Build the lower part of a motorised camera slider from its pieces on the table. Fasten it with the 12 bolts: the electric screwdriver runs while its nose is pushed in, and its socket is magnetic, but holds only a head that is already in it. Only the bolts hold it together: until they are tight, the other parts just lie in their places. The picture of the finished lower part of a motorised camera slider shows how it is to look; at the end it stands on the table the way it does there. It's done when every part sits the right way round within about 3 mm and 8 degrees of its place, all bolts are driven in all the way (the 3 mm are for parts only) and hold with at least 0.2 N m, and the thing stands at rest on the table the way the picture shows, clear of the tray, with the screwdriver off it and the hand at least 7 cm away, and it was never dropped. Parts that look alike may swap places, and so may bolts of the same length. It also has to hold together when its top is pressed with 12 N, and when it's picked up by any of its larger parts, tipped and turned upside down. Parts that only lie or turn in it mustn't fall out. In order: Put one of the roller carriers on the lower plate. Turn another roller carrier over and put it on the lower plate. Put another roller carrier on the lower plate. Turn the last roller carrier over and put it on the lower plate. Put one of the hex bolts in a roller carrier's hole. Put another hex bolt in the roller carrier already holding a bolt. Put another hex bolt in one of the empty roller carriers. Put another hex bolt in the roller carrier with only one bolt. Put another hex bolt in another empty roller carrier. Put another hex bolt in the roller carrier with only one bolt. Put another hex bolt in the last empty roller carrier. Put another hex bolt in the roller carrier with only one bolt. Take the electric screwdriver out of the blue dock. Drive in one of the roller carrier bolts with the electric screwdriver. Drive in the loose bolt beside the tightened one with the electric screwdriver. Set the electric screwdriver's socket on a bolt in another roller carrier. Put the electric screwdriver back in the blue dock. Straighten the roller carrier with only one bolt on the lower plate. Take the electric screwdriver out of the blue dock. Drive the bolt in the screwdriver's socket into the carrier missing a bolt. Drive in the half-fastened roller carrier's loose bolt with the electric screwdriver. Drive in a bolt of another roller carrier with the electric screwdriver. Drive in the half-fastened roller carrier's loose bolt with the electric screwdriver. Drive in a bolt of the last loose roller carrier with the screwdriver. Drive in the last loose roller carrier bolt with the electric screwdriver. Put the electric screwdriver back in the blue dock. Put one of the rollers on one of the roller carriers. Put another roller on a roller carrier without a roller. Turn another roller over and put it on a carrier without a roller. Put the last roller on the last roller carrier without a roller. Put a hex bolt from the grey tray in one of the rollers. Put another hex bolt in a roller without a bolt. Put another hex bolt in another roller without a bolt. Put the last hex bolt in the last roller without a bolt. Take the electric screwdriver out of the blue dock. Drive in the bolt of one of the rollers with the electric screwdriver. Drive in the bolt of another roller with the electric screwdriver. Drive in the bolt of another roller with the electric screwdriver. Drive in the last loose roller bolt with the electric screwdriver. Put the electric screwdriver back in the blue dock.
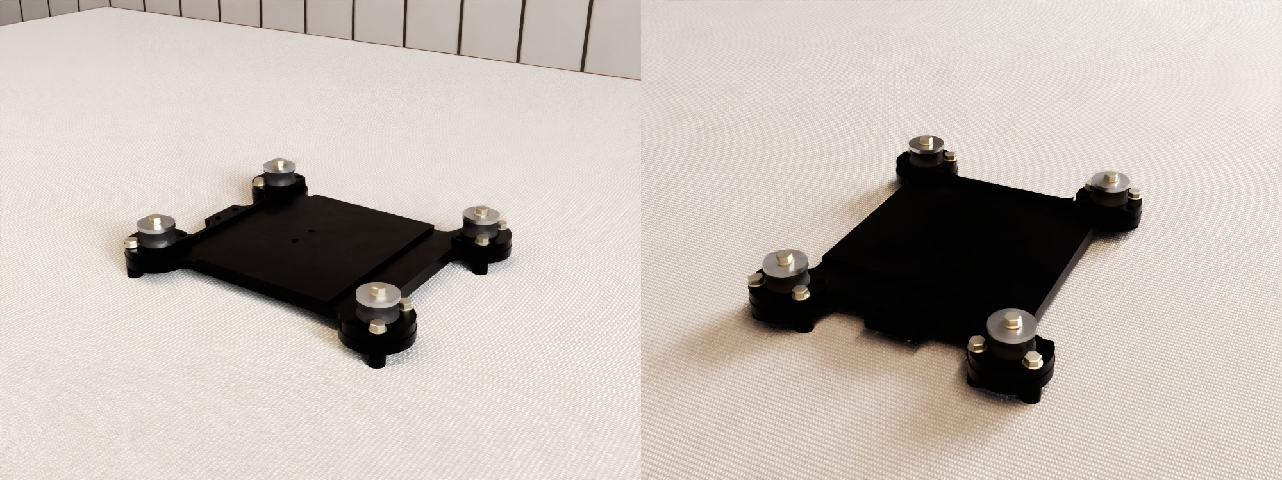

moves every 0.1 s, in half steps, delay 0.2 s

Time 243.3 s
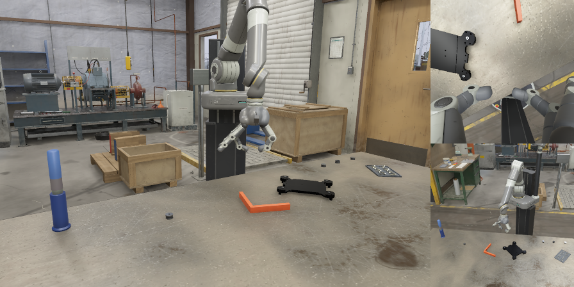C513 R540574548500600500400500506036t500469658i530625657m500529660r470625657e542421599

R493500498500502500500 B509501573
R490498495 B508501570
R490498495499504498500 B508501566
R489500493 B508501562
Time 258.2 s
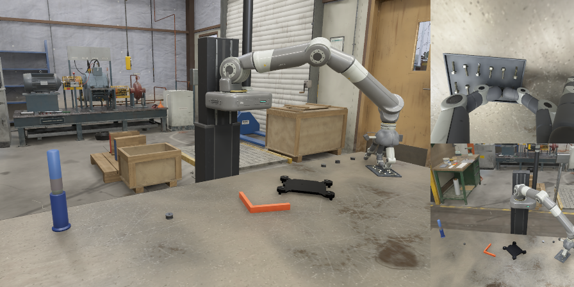C513 R691604592499600498509502600001t500487659i530625657m500511661r470624657e609479598

Ri500496503r500493505
Rt500501499i500494505r500497503
Rr500496503
Ri500495504
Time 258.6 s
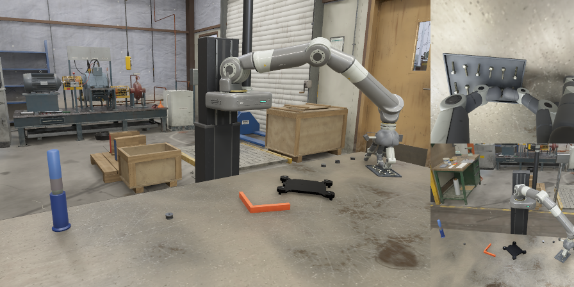C513 R691604592499600498509502600002t500486658i530620661m500511660r470618662e610479598

hold
hold
hold
hold
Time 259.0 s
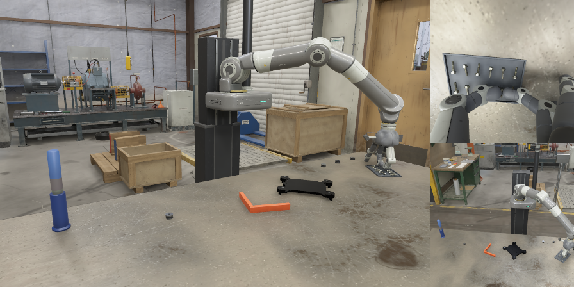C513 R691604592499600498509502600002t500486658i530616664m500511660r470615664e609479598

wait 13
R500498500t500502499i500498501m500497499r500499501
R498486501i500497502r500496503
R496470498i500495503r500494504
R481456487501494507500i500494504m500496498
R461452473503486519500i500494504r500495503
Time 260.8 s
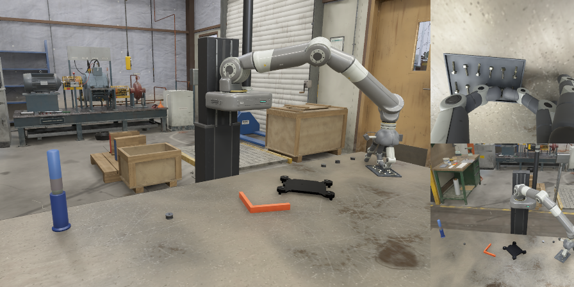C513 R691603592499600498509502600002t500486658i530614666m500511660r470614665e609478598

R445454457502478527500i500495503r500496502
R433458449501472533500r500496502
R426464447498472535500
R425472445497472537500
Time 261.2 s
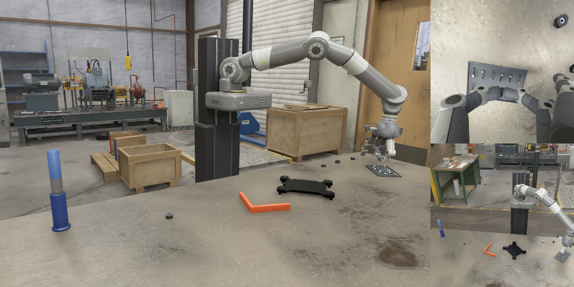C513 R681592585485599498495501600002t500486658i530607670m500511660r470607670e607472596

R424480447495470538500t500503498
R421488446493468538500
R419494445490468537500
R419500445487468537500
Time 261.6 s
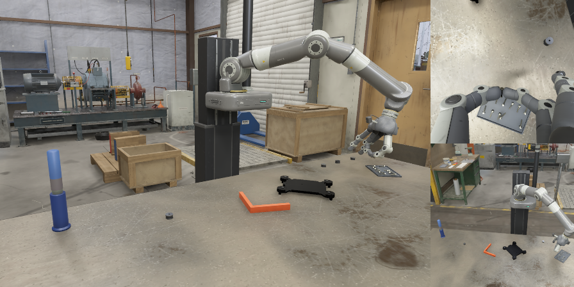C513 R665587574464593491475499597002t500486658i530606671m500511660r470605670e607472597

R419502448485468539500
R419502448484468537500
R421504449482468534500e509500516
R423504450479470531500
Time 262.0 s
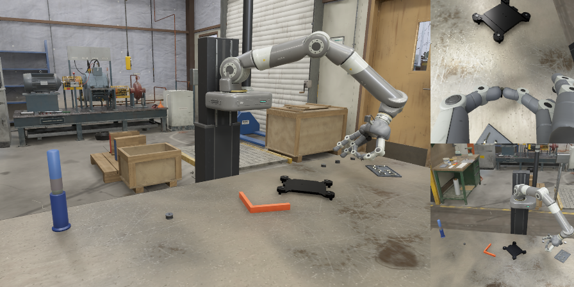C513 R645586561443577470450497587002t500486658i530606671m500511660r470605670e609471601

R429508453479472528500
R435512460481472524500
R441514464481476521500
R446514464483478520500
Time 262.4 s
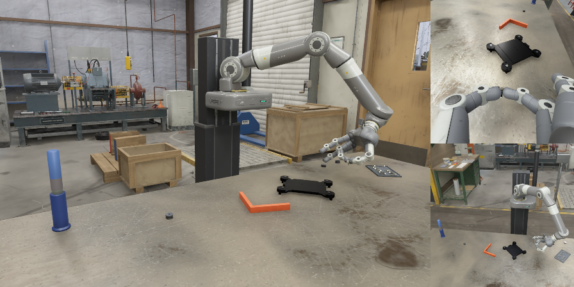C513 R628587549438558447433495574002t500486658i530606671m500511660r470605670e610471604

R449516467484480516500
R453516472486480514500
R453516472483480514500
R456516472485482513500e511528509
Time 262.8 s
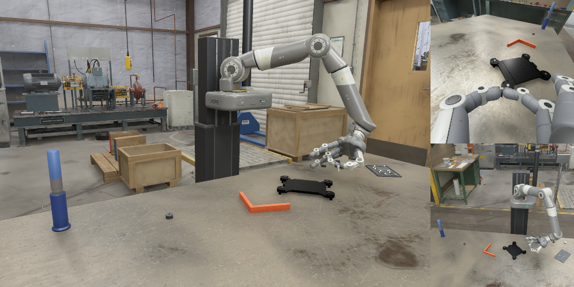C513 R617590542441543431422494563002t500486658i530606671m500511660r470605671e613474608

R466512479489486509500
R476508484492492506500
R488504495495496504500
R497502500
